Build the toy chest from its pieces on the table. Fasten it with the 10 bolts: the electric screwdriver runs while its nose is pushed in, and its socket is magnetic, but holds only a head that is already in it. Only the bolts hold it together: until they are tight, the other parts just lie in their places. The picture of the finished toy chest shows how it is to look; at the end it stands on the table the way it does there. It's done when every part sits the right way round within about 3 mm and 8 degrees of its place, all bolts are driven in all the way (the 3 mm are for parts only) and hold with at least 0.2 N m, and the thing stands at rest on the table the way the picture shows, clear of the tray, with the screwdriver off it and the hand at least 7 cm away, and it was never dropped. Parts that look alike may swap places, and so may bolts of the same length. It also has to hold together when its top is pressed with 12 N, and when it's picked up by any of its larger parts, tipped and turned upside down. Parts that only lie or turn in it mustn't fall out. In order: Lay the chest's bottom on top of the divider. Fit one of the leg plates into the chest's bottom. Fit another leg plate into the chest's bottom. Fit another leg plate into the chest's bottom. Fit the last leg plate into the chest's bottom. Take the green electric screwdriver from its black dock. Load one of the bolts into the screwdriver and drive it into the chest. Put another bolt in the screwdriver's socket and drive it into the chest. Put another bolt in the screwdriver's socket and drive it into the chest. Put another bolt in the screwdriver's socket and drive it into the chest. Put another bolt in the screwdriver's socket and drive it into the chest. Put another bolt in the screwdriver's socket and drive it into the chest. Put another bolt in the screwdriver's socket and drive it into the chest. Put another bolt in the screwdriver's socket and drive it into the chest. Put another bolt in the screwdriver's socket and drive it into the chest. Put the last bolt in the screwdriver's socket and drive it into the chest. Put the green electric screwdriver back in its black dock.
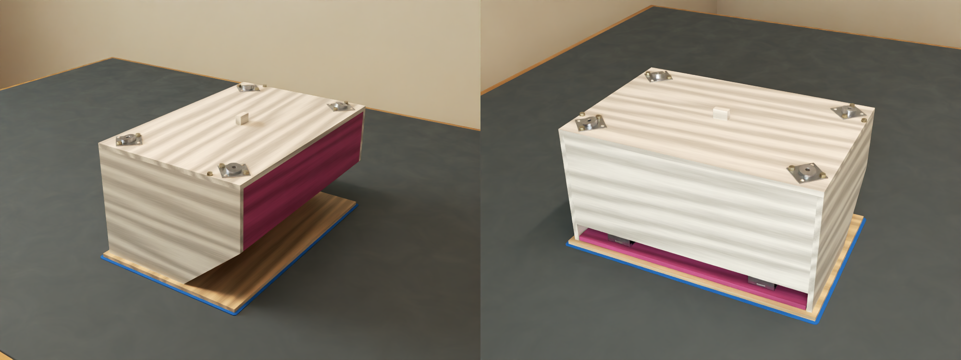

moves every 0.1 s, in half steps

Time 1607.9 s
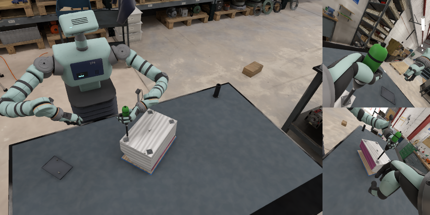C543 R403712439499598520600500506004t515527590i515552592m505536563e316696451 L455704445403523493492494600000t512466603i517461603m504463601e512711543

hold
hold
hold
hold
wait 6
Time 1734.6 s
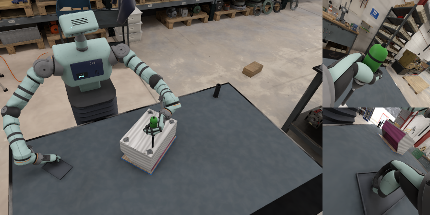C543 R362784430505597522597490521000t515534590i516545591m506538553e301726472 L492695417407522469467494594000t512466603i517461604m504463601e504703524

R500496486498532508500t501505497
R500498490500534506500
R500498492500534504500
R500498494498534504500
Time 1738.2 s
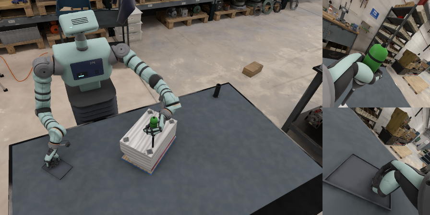C543 R361785423515598486434499425000t516534590i516544591m506538553e324758506 L492695417407522469467494594000t512466603i517461604m504463601e503703524

R500496502500518502500
R500498502500510500500
hold
hold
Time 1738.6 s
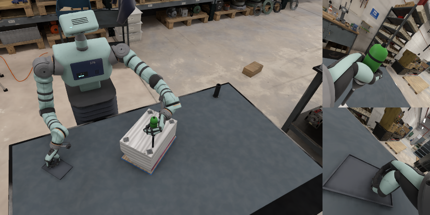C543 R362785423513598485428499431000t516534590i516544591m506538553e329759506 L492695417407522469467494594000t512466603i517461604m504463601e503703524

R498496502
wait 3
Rt500503499i500498499
Rt500501500i500499500
R498494500t500499500i500501500
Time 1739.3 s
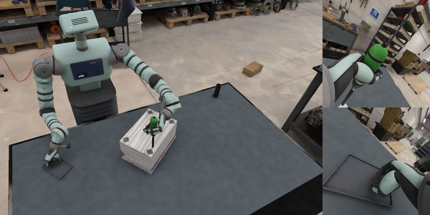C543 R362785423513598485428499431000t515534590i516544591m506538553e329759506 L492695417407522469467494594000t512466603i517461604m504463601e503703524

R498492500t500498500i500502500
R498488502t500499500i500501500
R498478502498496500500t500496500i500504500m500499503e496498492
R498474502500484500500t500494500i499506500m500500505
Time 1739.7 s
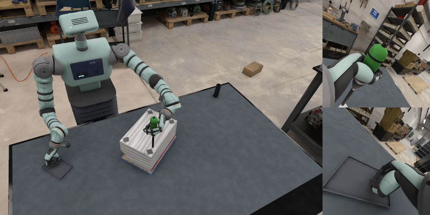C543 R361782423513598485428499430000t515533590i516546591m506538553e328759506 L492695417407522469467494594000t512466603i517461604m504463601e503703524

R498478500500468500500m500500505
R498486498500452500500t499497500m499500505e428480480
R498494496500440500500m499500504
R498498496500434498500m500499504
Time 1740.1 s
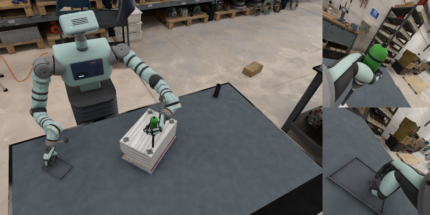C543 R362779423517598490456498410004t515528590i515552591m505537559e314755502 L492695417407522469467494594000t512466603i517461604m504463601e503703524

R498498496500432498500
R498496496500430498500i500499500
R498494496502430498500m500500501
R498496498502432498500
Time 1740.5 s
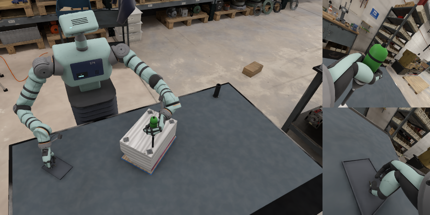C543 R362780422519598501507499400003t514528590i515551592m506536562e297743496 L492695417407522469467494594000t512466603i517461604m504463601e503703524

R498496498500432498500
R500496496500432498500
R500496494500432498500
R498496494502432498500
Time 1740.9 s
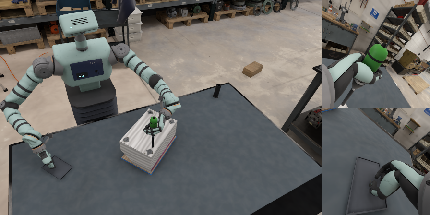C543 R363780421516598510555500417003t514528590i515551592m505536562e289730487 L492695417408522469467494594000t512466603i517461604m504463601e503703524

R498494494502432498500
R500494496500432498500t500501500i500499500
R504494498500432498500t501503499i501497499m500500498e537502463
R504494498500432498500t501505498i501495498m500500497
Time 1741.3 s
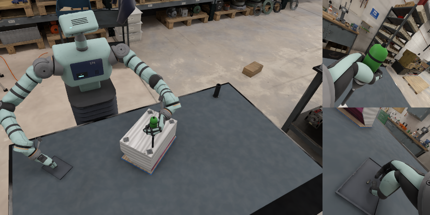C543 R363780421509598518589500455002t515529590i515550591m505536562e292725478 L492695417408522469467494594000t512466603i517461604m504463601e503703524

R502494498500432500500t501505498i501495498
R502496498500432500500t500499501i499502501m500500502
R502496498500432500500
R504496500500432502500i499503502m500500502
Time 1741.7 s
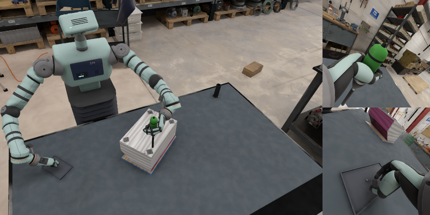C543 R363780420500598520600499506000t515531590i515549591m505536562e303725469 L492695417408522469467494594000t512466603i517461604m504463601e503703524

R504496500500434502500
R502494498500434502500
R500494500500436502500
R500496502500446502500
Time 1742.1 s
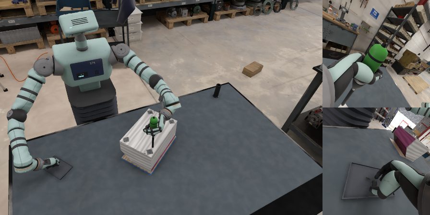C543 R363779420491598518585498553001t515529590i515550592m505536562e317722460 L492695417408522469467494594000t512466603i517461604m504463601e503703524

R500498502498460502500
R500498502498476502500
hold
hold
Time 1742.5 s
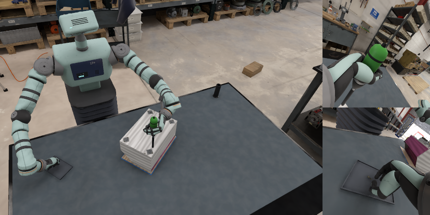C543 R363780420487598515572499569001t515529590i515550592m505536562e323721458 L492695417407522469467494594000t512466603i517461604m504463601e503703524

R500496504
hold
hold
hold
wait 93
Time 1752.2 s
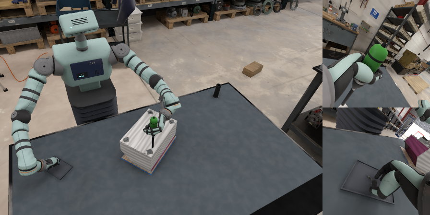C543 R363780420486598515572499569001t515529590i515550592m505536562e323721458 L492695417407522469467494594000t512466603i517461604m504463601e503703524

R500502508500498500500
R500506514500494500500
R500512518500492500500
R500514518500492500500
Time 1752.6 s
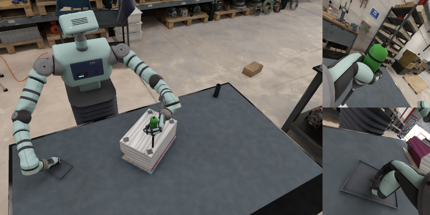C543 R363782422486598515569499572001t515529590i515550592m505536562e323722459 L492695417407522469467494594000t512466603i517461604m504463601e503703524

R500514514
R498512508
R498508504
R498504502
